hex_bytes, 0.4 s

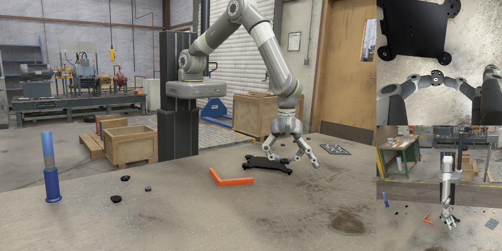R 371 362 992, 4 100 -1, 97 -4 -24, 23, tips 0 -27 158, 30 111 168, 0 19 160, -30 105 171. Base. Camera 426, 0 22 98, 100 0 0

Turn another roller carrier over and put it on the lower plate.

8B48D48567F97FD8C0F24800800800800800800800800800800800800800800800
